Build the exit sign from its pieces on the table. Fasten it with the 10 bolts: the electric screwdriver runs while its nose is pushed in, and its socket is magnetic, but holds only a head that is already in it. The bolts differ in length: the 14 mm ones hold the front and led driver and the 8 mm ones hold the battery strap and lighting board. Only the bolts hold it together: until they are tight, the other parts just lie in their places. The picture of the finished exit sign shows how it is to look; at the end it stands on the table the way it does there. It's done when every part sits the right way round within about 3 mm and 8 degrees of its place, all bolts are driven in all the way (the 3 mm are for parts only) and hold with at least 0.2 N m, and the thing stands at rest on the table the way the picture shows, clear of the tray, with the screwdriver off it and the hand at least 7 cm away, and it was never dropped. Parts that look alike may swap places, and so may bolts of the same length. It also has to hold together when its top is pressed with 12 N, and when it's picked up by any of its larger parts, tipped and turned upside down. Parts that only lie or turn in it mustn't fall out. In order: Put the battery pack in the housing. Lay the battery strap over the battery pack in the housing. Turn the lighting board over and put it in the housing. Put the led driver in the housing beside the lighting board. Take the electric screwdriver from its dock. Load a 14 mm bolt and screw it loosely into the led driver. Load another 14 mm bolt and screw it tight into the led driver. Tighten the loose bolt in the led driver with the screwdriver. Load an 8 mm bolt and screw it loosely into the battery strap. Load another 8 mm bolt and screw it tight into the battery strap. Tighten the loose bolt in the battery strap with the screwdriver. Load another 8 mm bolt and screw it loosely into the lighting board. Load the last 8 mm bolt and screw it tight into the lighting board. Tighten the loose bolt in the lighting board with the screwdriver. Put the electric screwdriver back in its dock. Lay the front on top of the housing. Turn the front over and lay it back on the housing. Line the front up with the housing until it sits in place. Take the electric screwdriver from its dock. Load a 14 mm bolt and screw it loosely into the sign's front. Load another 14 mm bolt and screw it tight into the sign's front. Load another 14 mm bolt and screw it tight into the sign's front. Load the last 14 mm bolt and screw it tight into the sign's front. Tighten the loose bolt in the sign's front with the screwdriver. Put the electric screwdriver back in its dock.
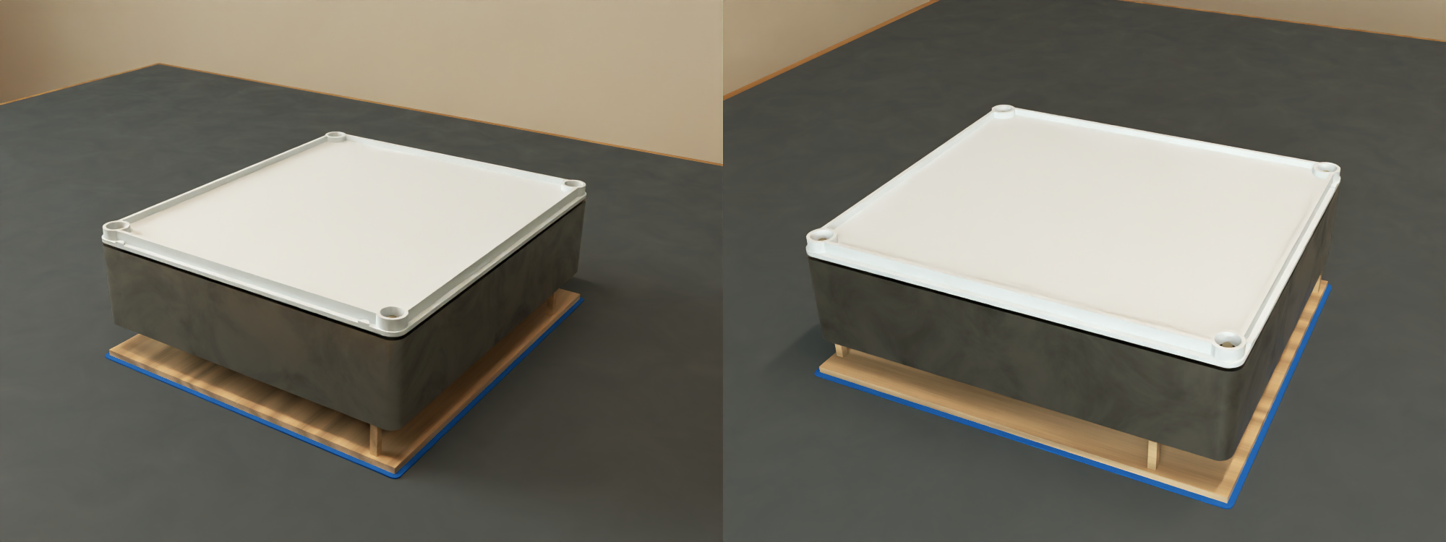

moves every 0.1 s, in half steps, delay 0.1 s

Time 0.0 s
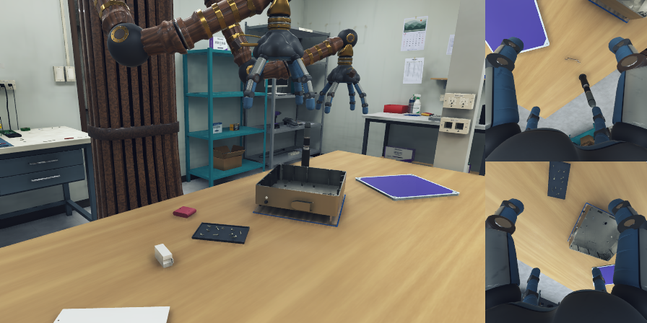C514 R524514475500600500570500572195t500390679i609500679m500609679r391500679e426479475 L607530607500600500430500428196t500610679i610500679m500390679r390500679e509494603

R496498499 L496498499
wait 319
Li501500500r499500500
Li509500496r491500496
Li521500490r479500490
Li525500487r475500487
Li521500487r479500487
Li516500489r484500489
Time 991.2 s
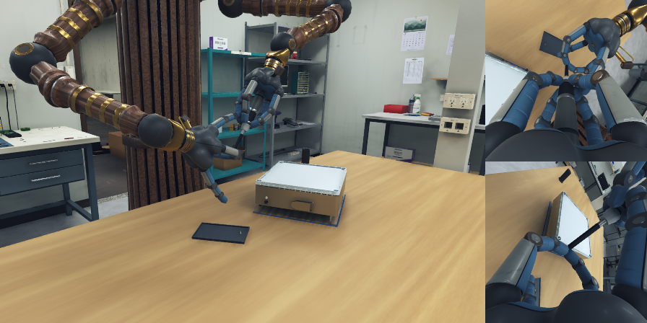C514 R495557490563538568576487436000t500492662i631500669m500508662r369500669e360492480 L506531502461583460456445429022t500520677i519498677m496478677r478503678e593431605

L500502502491516491500t501477486
Rm501498499 L498504502495510495500t501477485
L496506499t501477485
L496506499t501477485
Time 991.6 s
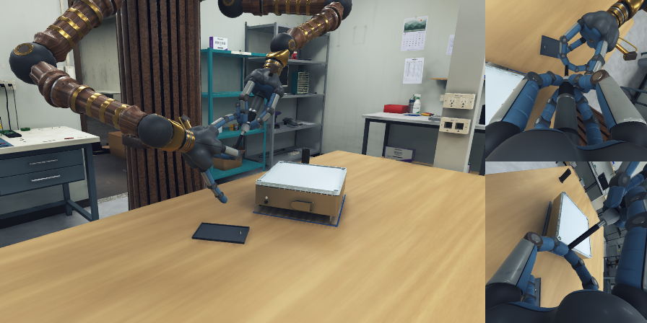C514 R494557490563538567576487436000t500492662i631500669m499508662r369500669e360492480 L506532502461583460445444438022t500520677i519498677m496478677r478503678e593429604

L496508499t501477485
Lt501477486
Lt501477486
L497500504t501477485
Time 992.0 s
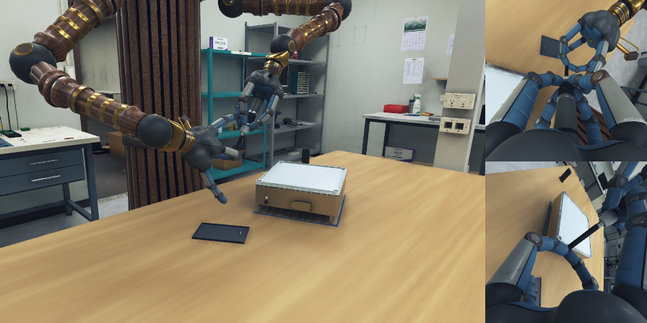C514 R494558490563538567576487436000t500492662i631500669m499508663r369500669e360492480 L506533501461583460445444438022t500520677i519497677m496478677r478503678e593430603

Rm503497498 L501494506t501477485
L503486510t501477486
L505482511t501477486
L505480511t501477486
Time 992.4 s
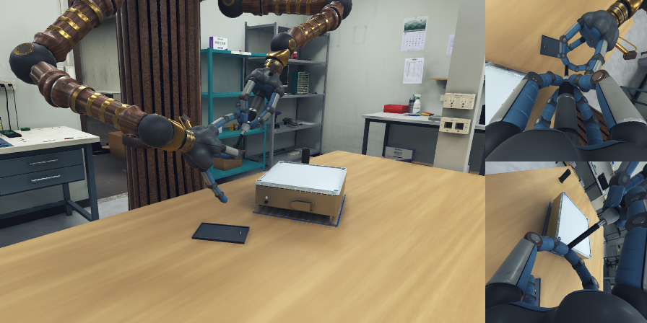C514 R495557490563538568576487436000t500492662i631500669m501508663r369500669e360492480 L506531503461583460445444438022t500520678i519497677m496478677r478503678e593429604

Rm499497498 L505482509t501477485
Rt500502499 L505486507498500500500t501477485
Rm498498498 Lt501477485
Lt501477485
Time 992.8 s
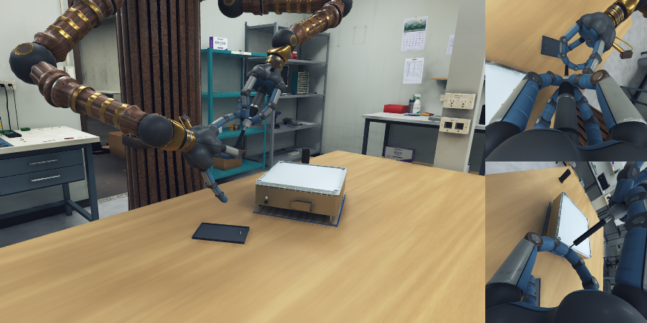C514 R495557490563538568576487436000t500493662i631500669m501507662r369500669e360492480 L508529503461583459445444438022t500520678i519497677m496478677r478503678e594426606

Lt501477485
Lt501477485
Lt501477485
Lt501477485
Lt501477485
Lt501477485
Lt501477485
Lt501477485
Lt501477485
Lt501477485
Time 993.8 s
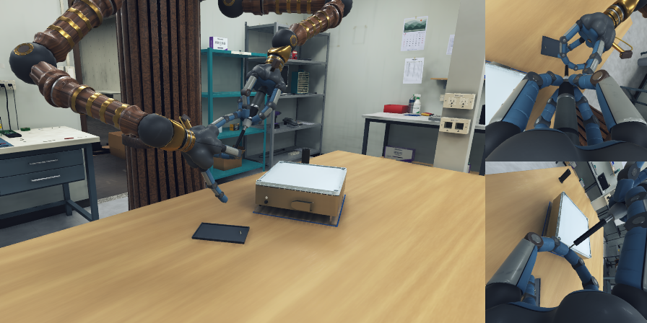C514 R495557490563538568576487436000t500493662i631500669m500507661r369500669e360492480 L508529503461583459445444438022t500520677i519497677m496478677r478503678e594426606

Lt501477485
Lt501477485
Lt501477485
Lt501477485
Lt501477485
Lt501477485
Lt501477485
Lt501477485
Lt501477485
Lt501477485
Lt501477485
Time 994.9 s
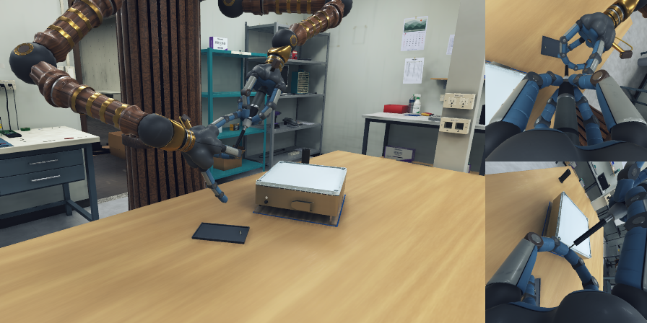C514 R495557490563538568576487436000t500493662i631500669m500507661r369500669e360492480 L508529503461583459445444438022t500520677i519497677m496478677r478503678e594426606

Lt501477485
Lt501477485
Lt501477485
Lt501477485
Lt501477485
R500500502498498500500 L501498508t501477485
R502504498494496501500t500498500i505500497m500502500r495500497 L510500517500502498500t501477485
R505510491490492503500t500494501i511500492m500506501r489500492 L524504531502504498500t501477485
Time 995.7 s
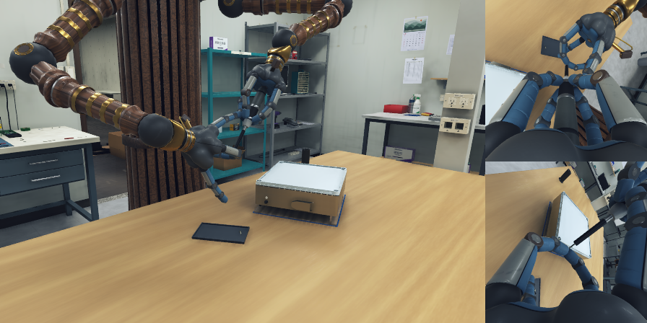C514 R495557490563538568576486437000t500493662i631500669m500507661r369500669e360492479 L508529504461583459445444438022t500520677i519497677m496478677r478503678e594426606

R508518483481486506500t500492501i513500490m500508501r486500489 L540508552503508494500t501477485
R509522477473482509500i510500492 L547512571504516488500t501477485
R511524475468478510500i506500495r494500495 L547512585508524483500t501477485r535498476
R511526475466478510500 L545512591511530477500t501477485
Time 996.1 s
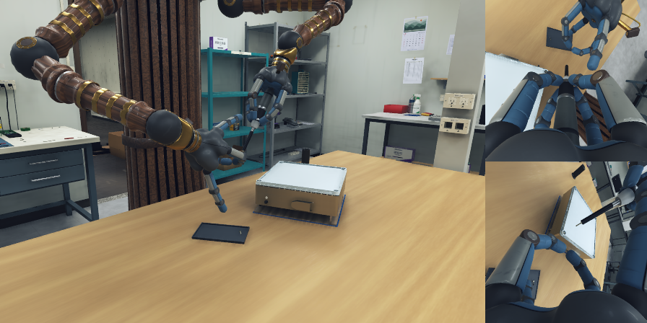C514 R496562486555549568583481447008t500486663i643500660m500514662r357500659e366487472 L515531514463585463438448441022t500520677i519497677m496478677r478503678e597421614

R509526477466478510500e555454447 L541512588511534475500t501477485e496434501
R507524477466478510500 L539512590511536475500t501477486
R507524477466478510500 L541510590512536473500t501477485i466503475
R507524477466478510500 L542512592514536474500t501477485
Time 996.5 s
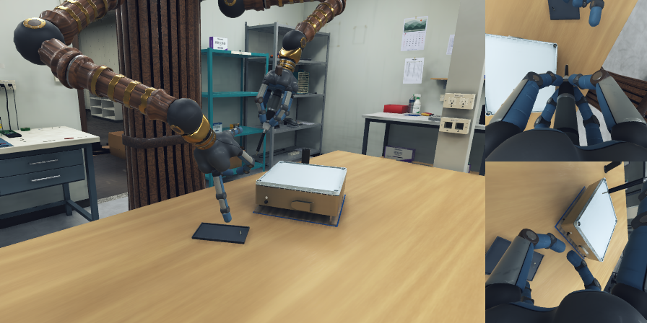C514 R498569480539569561592477468011t500485663i646500658m500515662r354500657e377478461 L525534534471593478418464456022t500520678i519497677m496478677r478503678e597408617

R511524477466478510500 L540514592514536474500t501477485e497478506
R513526478466478510500 L537518590514536474500t501477485e502498512
R511526477466478510500 L535522589511536475500t501477485e507518523
R509528477468478510500 L533526583511532477500t501477485i466502475e507524523
